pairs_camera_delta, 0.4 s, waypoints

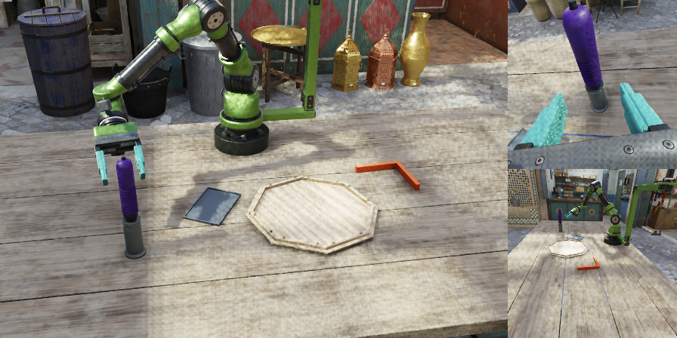R -288 13 1188, 28 86 -44, -95 16 -29, 70. Camera 1527, 1 -87 -50

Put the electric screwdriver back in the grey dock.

done
